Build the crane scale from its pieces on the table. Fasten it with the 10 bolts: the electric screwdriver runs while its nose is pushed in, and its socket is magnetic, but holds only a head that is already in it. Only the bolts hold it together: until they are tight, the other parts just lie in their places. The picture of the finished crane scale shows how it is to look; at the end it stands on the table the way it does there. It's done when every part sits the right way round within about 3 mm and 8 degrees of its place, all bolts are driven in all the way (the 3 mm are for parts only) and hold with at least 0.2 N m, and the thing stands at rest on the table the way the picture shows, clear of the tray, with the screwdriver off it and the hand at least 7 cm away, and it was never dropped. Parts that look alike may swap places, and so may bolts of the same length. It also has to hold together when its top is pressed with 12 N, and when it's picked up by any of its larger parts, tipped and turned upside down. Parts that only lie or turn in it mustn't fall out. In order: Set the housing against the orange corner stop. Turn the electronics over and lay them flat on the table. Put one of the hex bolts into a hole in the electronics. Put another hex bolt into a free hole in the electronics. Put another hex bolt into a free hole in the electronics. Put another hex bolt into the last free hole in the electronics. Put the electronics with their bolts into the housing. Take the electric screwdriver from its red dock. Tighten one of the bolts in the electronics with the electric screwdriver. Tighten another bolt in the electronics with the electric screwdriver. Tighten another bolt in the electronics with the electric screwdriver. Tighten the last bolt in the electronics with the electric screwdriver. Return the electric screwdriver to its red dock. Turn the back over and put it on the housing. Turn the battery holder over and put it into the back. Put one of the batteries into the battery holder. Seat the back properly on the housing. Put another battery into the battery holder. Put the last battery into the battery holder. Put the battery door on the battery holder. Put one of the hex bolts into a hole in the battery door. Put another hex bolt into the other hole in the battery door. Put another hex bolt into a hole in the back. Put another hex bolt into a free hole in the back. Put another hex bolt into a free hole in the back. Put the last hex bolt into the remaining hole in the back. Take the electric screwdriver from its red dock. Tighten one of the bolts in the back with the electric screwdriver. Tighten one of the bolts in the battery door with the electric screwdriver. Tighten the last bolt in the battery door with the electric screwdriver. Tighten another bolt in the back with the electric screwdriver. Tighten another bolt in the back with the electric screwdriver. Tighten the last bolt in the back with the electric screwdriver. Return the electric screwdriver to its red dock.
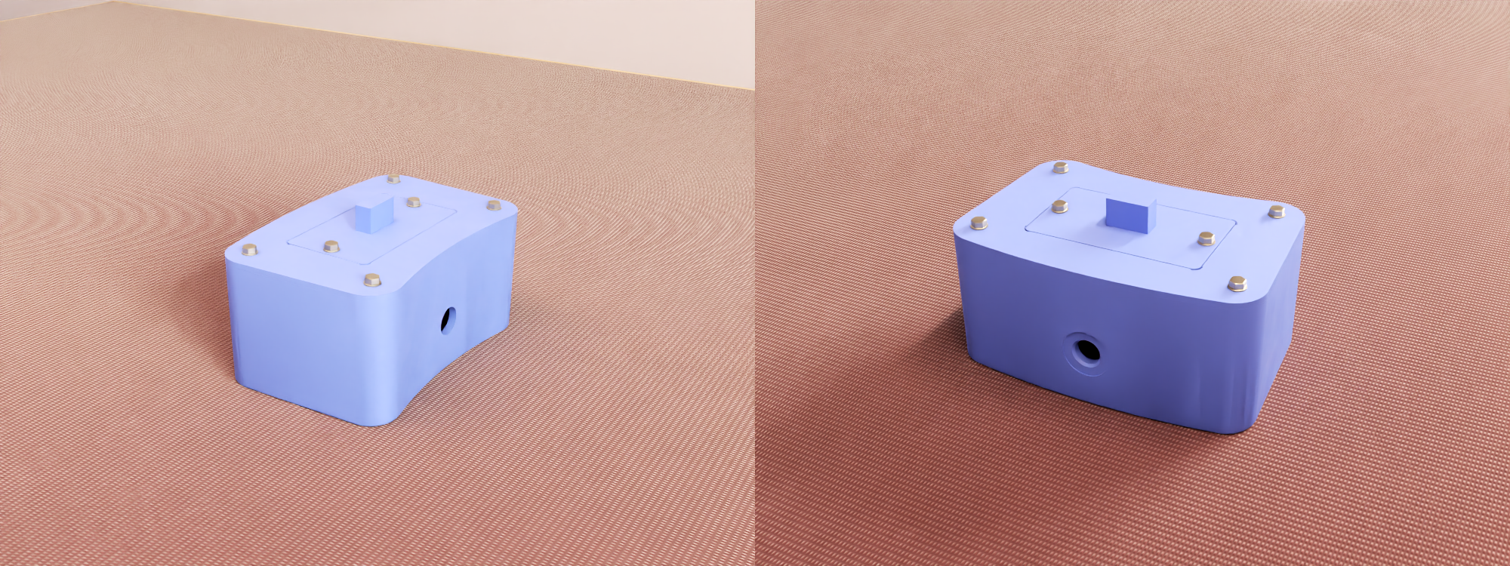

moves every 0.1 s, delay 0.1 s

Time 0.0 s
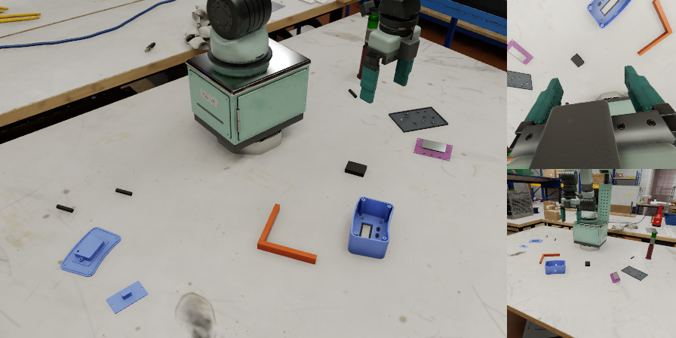C540 R562623460500600500422500438094e510519504

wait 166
R500499498
R500498493
R500497484500503500500
R501500472500507500500
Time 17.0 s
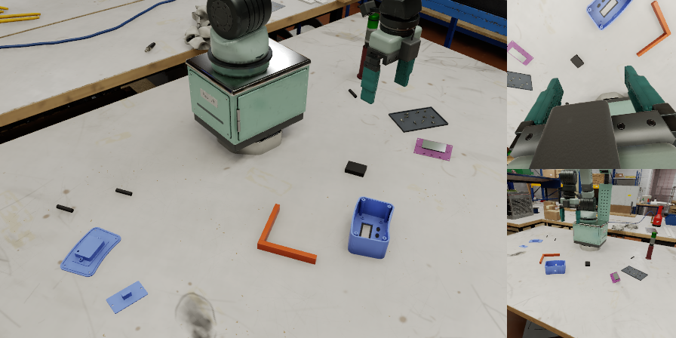C540 R562623458500600500422500438094e510519504

R501506464500511500500
R500515463500515500500
R498523467500518500500
R497532472499519500500
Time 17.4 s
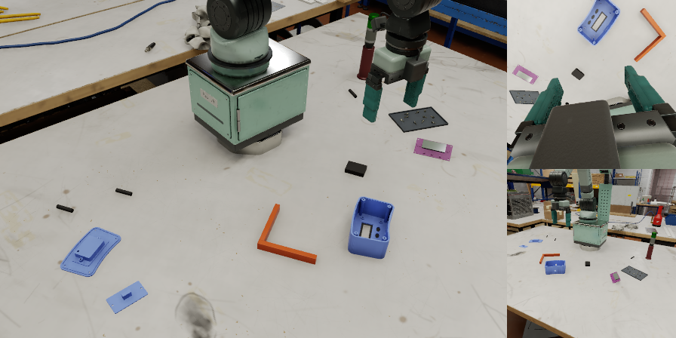C540 R562627444500600501411500454094e515523496

R497538478499519500500
R498542483500519500500
R498543488500519499500
R497544491499519499500
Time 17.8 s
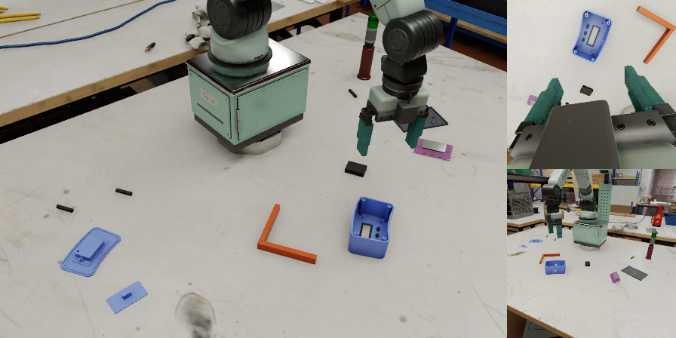C540 R561643435500600501402500480094e523531486

R497543493499519500500
R499543495499519500500
R500544498500518500500
R501544500500518500500
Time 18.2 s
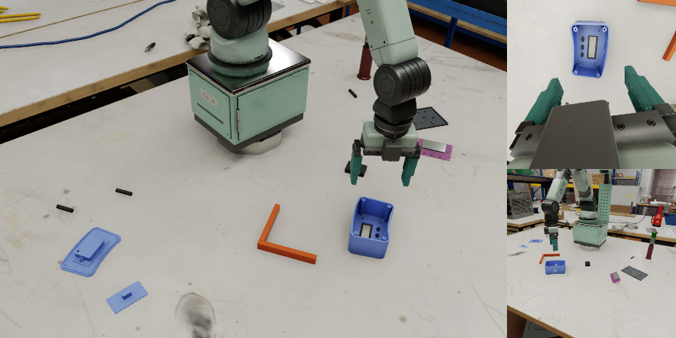C540 R560662432500600500400500508094e531540478

R501543500500517500500
R501536500499512500500
R500530500499508500500
R500521501500504499500
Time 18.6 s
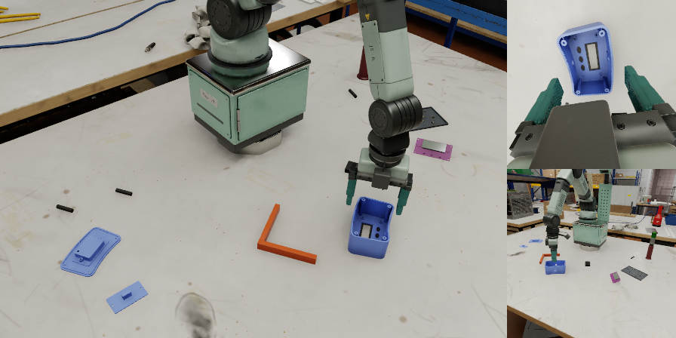C540 R560679432500600500404500529094e538551472

R500513501
R500506501500500500500
hold
hold
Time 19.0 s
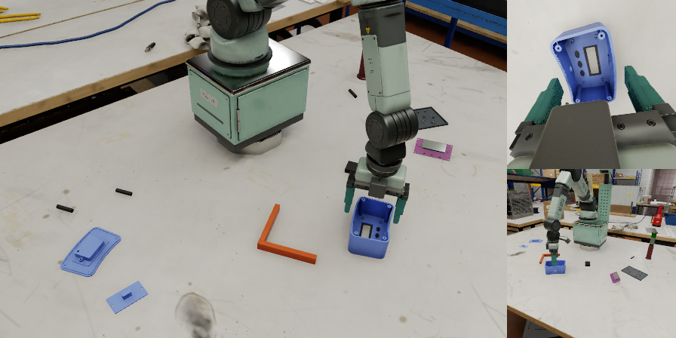C540 R560684432500600500405500532094e540555469

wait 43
R500501500
R501505499
R501509499
R501508499
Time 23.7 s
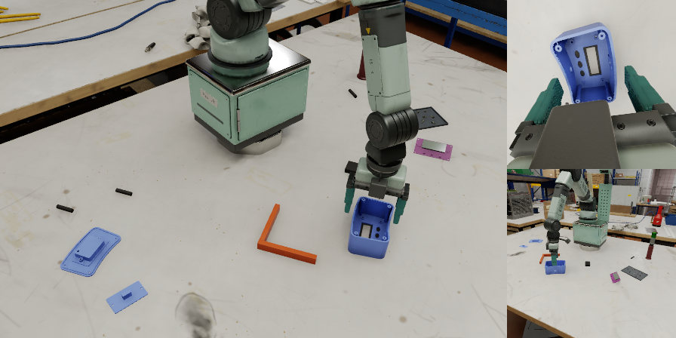C540 R560684432500600500405500532094e540555469

R500506500
R500505500
R499506500
R500506499
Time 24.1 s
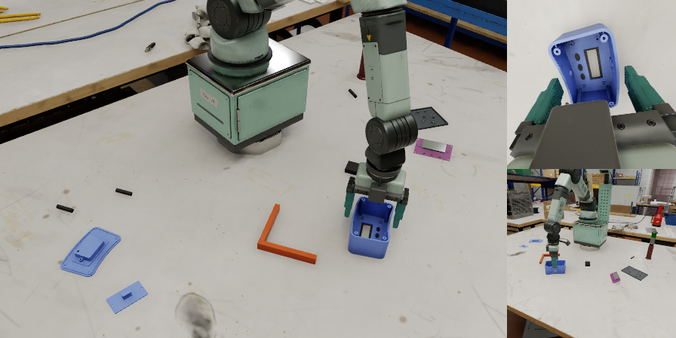C540 R561687432500600500405500532094e541558468

R500506500
R501506500
R500506500
R500505500
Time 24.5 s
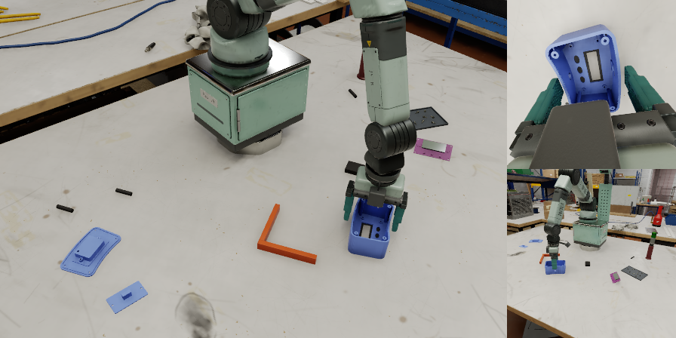C540 R561690432500600500405500532094e542560467

R500505501
R500505501
R500504500
hold
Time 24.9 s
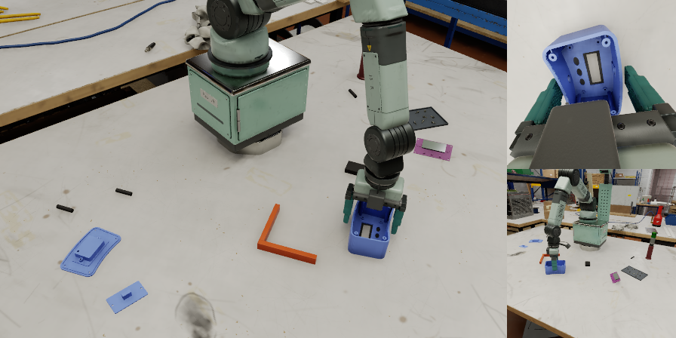C540 R561692432500600500405500532094e542561466

R500500500
R500500500500500500460
R500500500500500500460
R500500500500500500460
R500500500500500500460
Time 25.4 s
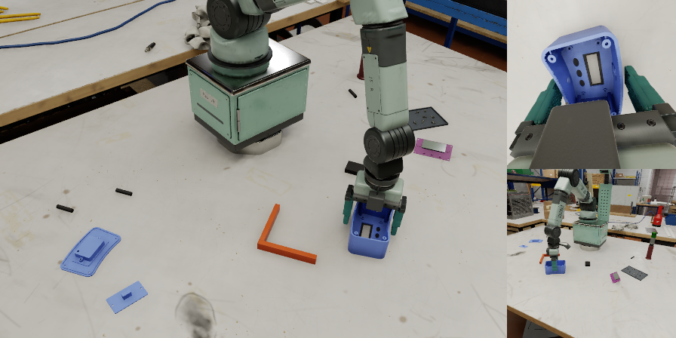C540 R561693432500600500405500532092e542562466

R500500500500500500490
R500500500500500500490
R500500500500500500490
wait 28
R500499500
R499493500
R497486500500497500500
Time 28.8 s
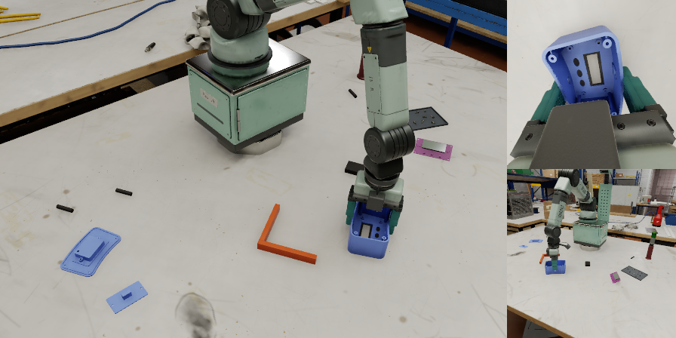C540 R561692432500600500405500532081e542562466

R492483500500491500500
R487484500500485500500
R485488499500482500500
R485493498501481500500
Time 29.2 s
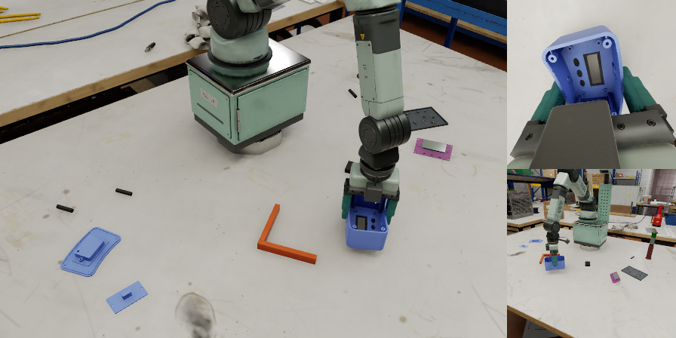C540 R557686432500600499401500516081e538556467

R484496497501480500500
R484497498500481500500
R484497499500481500500
R485497500500481500500
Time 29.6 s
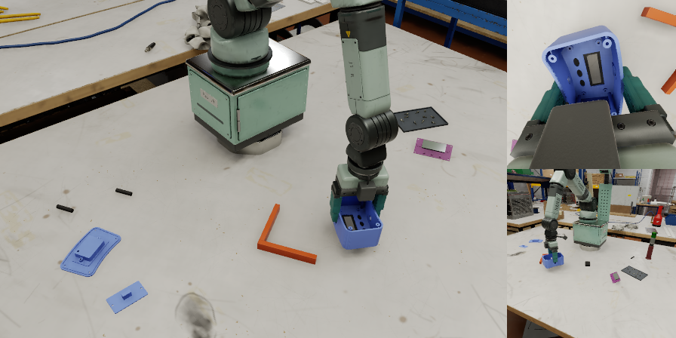C540 R550684431500600500401500488081e531553464

R485497499500481500500
R485498498500481500500
R484499499500481500500
R484499499500481500500
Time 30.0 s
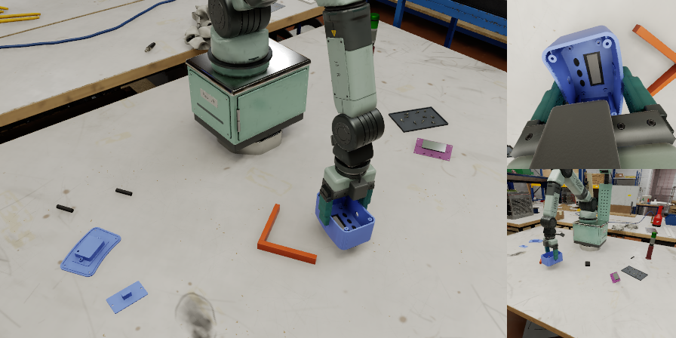C540 R543683431500600500408500460081e525551461

R484500499500481500500
R484500499500481500500
R485500499500481500500
R485500499500481500500
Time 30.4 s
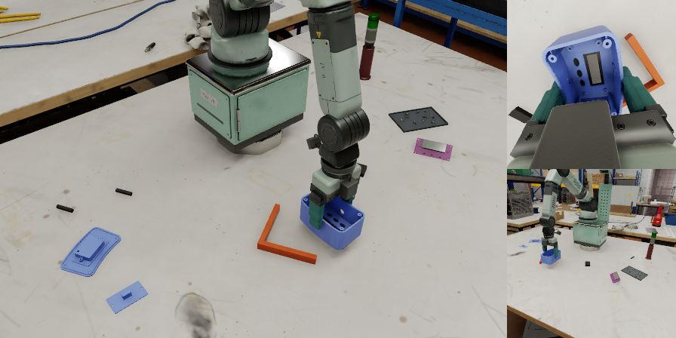C540 R537683430500600500423500436081e518550458

R485500498499481500500
R485500498499481500500
R484502499500481500500
R483503499500481501500
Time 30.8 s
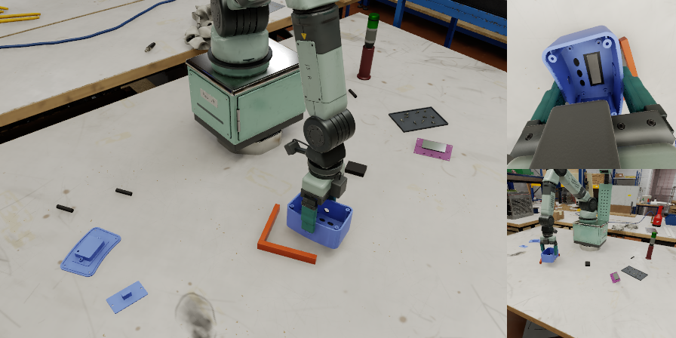C540 R530684430501600499445500417081e512550456

R482505499500481500500
R483507499500483500500
R487513499500489500500
R492517500500494500500
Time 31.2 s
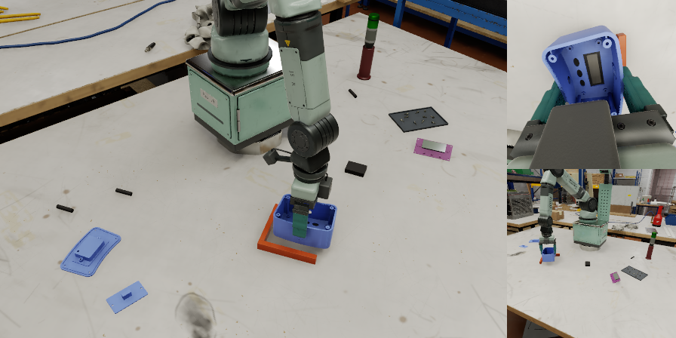C540 R523686429500600499468500405081e506551453

R495515500
R498510500
hold
hold
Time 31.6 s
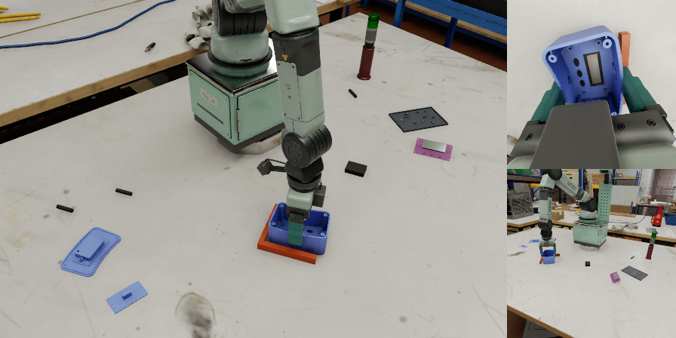C540 R521692429501600500471500404081e506555450

R500500500
R500500500
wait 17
R498500499
R497500498
R496500498
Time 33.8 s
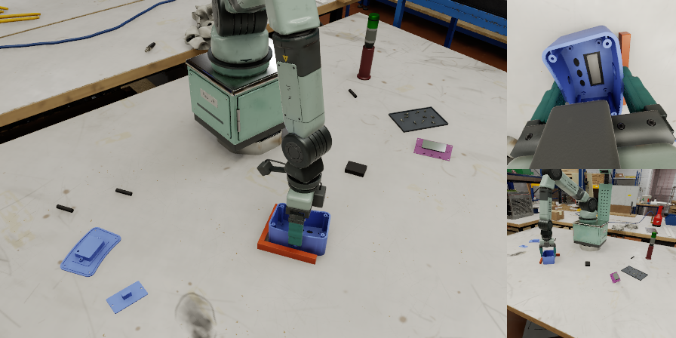C540 R521692429501600499471500404081e506556450

R497500499
R497500499
R498500499
hold
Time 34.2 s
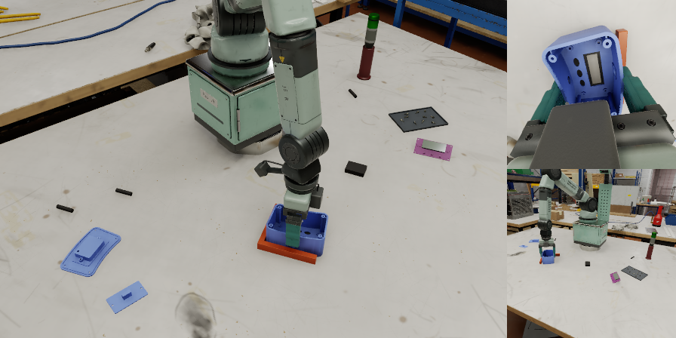C540 R520692429501600499471500404081e505556450

R499501499500500500514
hold
hold
R499500500500500501500
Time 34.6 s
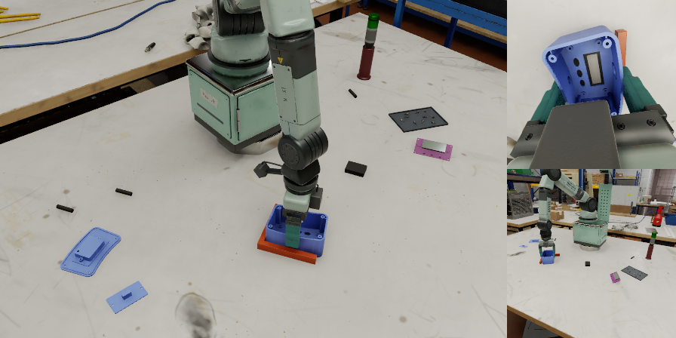C540 R520692428501600500471500404085e504556449

hold
hold
hold
hold
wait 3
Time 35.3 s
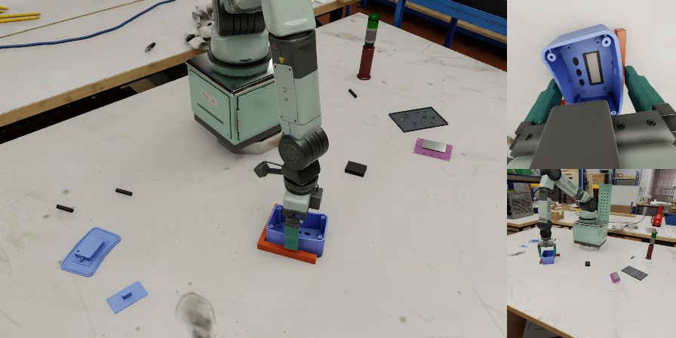C540 R519692428500600500471500404094e505556449

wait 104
R500495500
R500489500
R504480503
R510472508
R521472518
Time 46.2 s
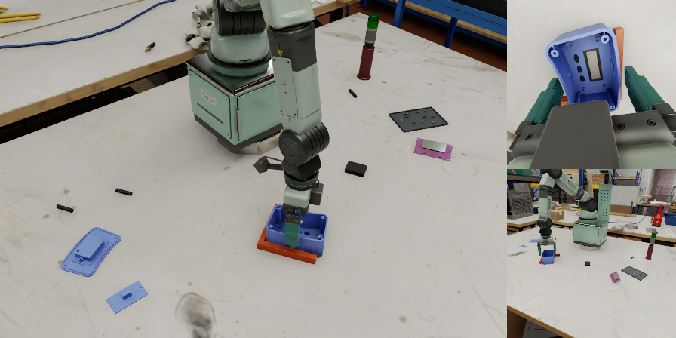C540 R520688429500600499471500404094e504552452

R533480529500501500466
R539488535501502500500
R540492537501503500500
R540494535500503500500
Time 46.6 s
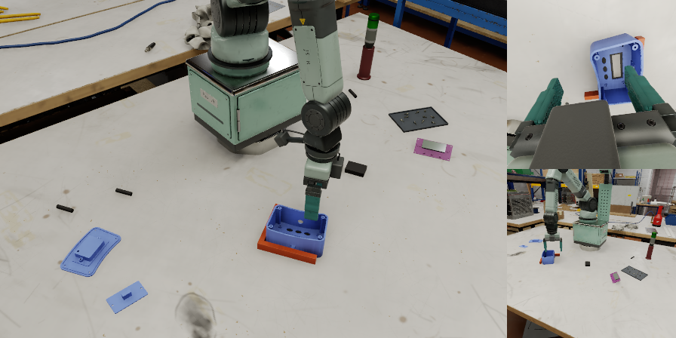C540 R532679439500600499470500405089e512544461

R541496532500502500500
R541498533500502500500
R541498535500502500500
R542498537500502500500
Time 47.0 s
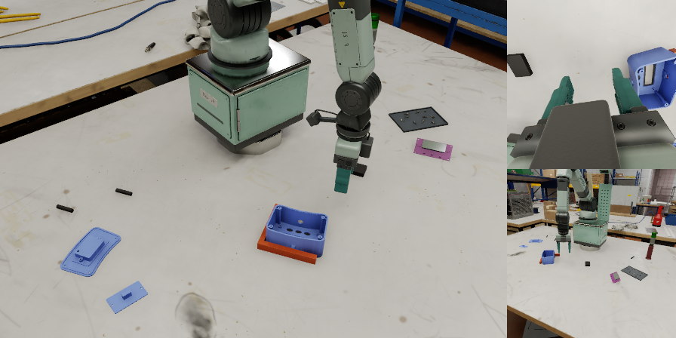C540 R549677454500600499466499406060e526542471

R541498535501503500500
R542499536499503500500
R541500533495502501500
R540501533490501504500e539506555
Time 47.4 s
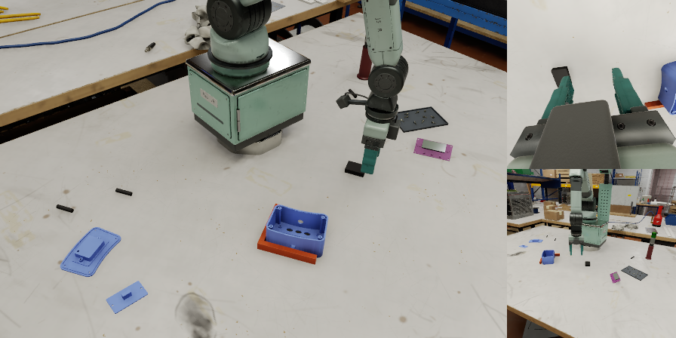C540 R567676469500600499462499407060e539542484

R539501531486501506500
R539501530484500506500
R542502531483500506500
R541502530483500507500
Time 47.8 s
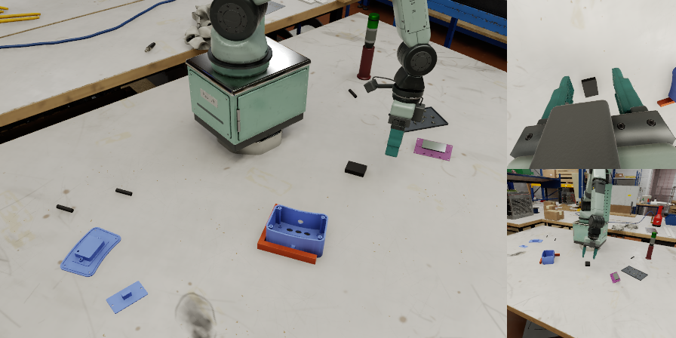C540 R584677482492598481462479410060e556546510

R542502532482499508500
R539503531483499507500
R539506532483500507500
R538509530483500507500
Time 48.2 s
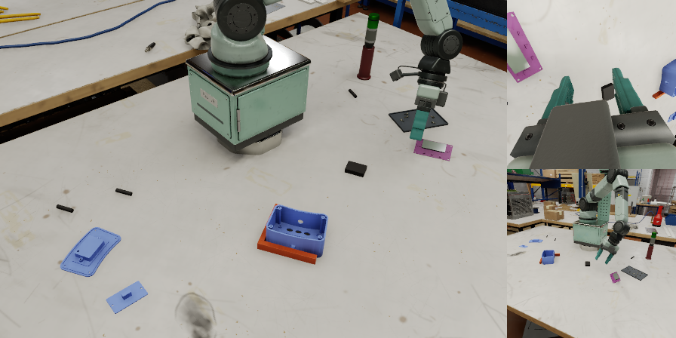C540 R601678496482589457466454418060e566560536

R538513530482500507500
R532515526485500506500
R524518520490500504500
R517518514494499502500
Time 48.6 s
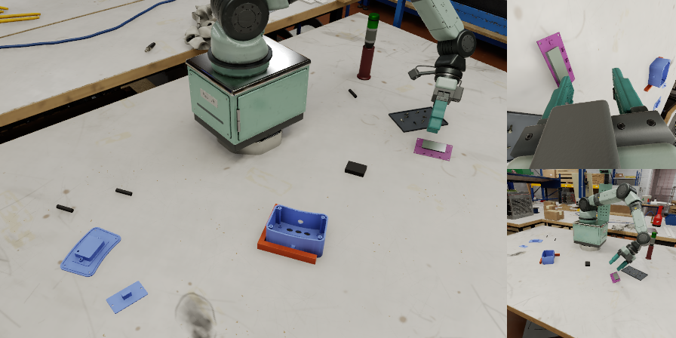C540 R616682508474574438472432432060e573583550

R509517507
R504512502
hold
hold
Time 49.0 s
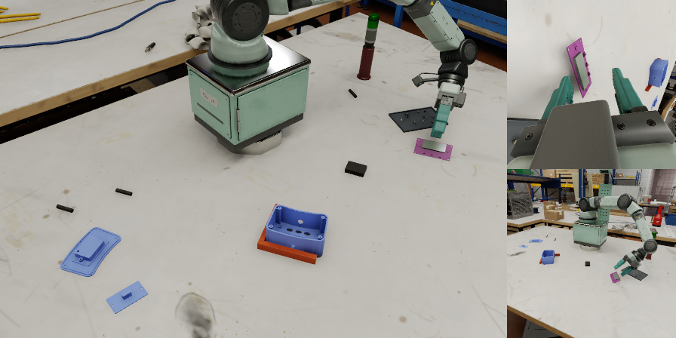C540 R621689512473570434474428436060e574596552

hold
hold
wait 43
R499502498
R498504496
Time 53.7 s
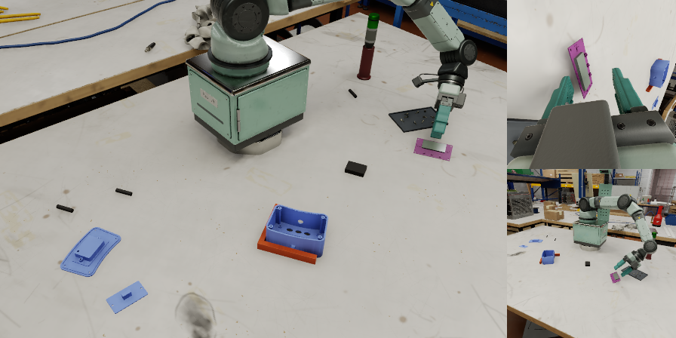C540 R621689512473570434474429435060e574596552

R497506493
R497507492
R498506493
R498504495
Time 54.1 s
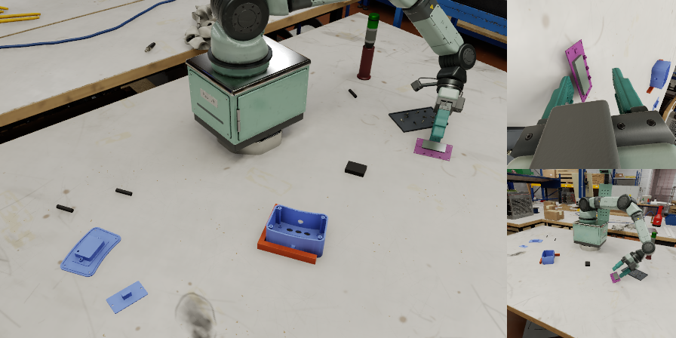C540 R620692509473570434474428435060e575597551

R499503496
R499502497
hold
hold
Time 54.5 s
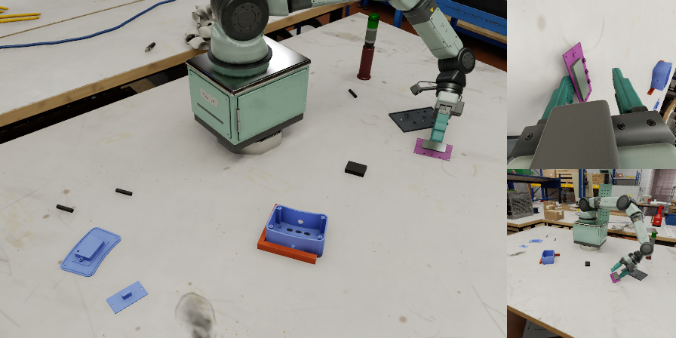C540 R619693508473570434474429435060e575597550

R500500500500500500494
hold
hold
R500500500500500500494
hold
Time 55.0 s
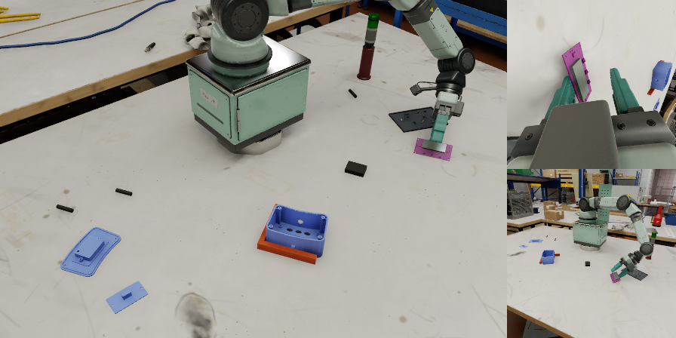C540 R619693507473570434474429435054e575597550

R500500500500500500494
hold
R500500500500500500494
hold
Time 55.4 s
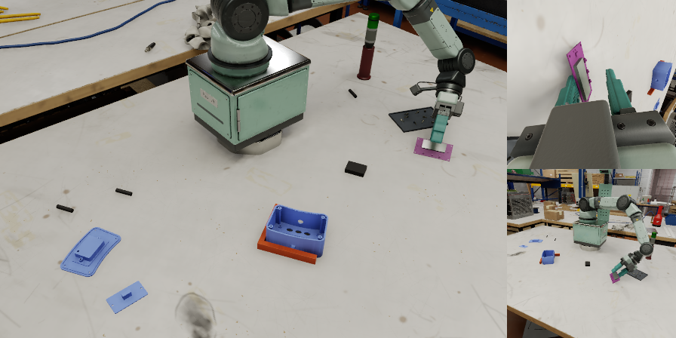C540 R619693507473570434474429435042e575597550

R500500500500500500494
hold
R500500500500500500494
hold
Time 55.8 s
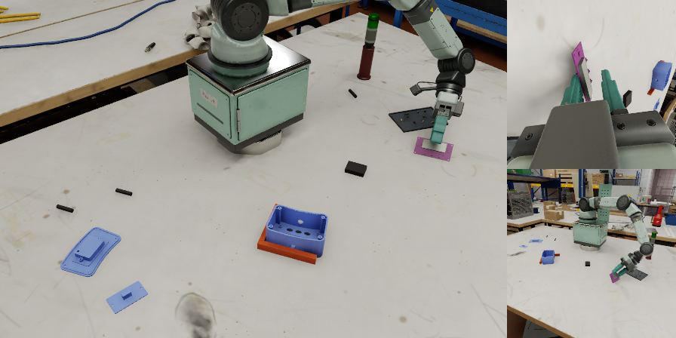C540 R619693507473570434473429435030e575597550

R500500500500500500494
hold
R500500500500500500494
hold
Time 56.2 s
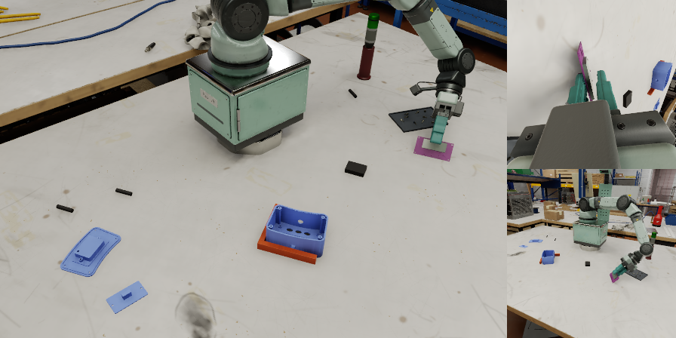C540 R619693507473570434473429435018e575597550

R500500500500500500496
hold
R500500500500500500497
hold
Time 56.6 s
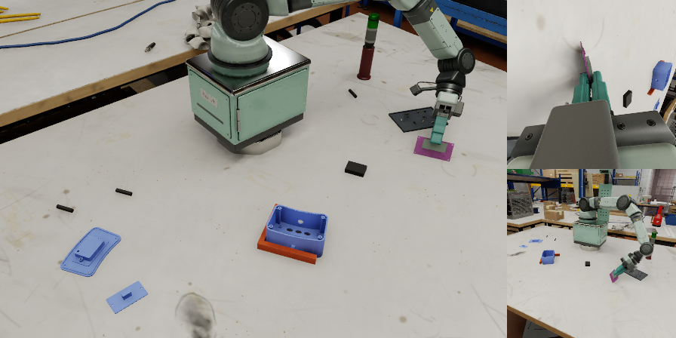C540 R619693507473570434473429435007e575597550

hold
R500500500500500500497
hold
hold
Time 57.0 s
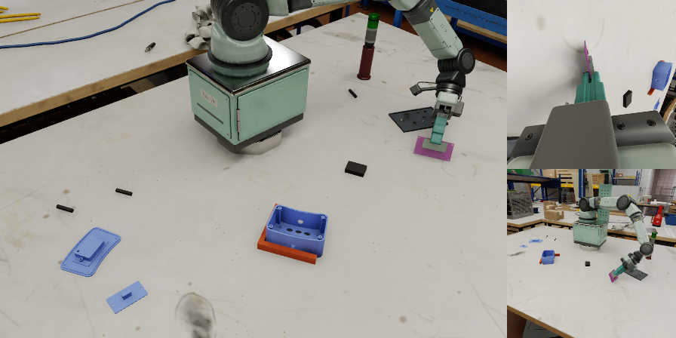C540 R619693507473570434473429435002e575597550

R500500500500500500504
hold
hold
hold
hold
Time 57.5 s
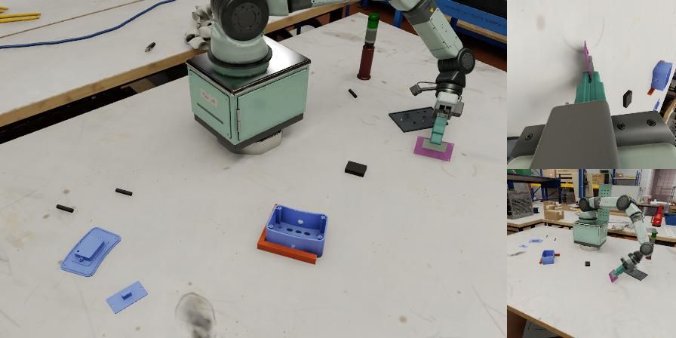C540 R619693507473570434473429435002e575597550

hold
hold
hold
hold
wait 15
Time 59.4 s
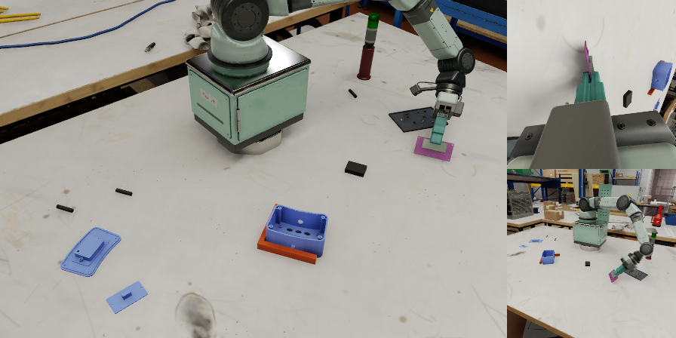C540 R619693507473570434473429435002e575597550

hold
hold
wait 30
R500497499
R499492499501500500500
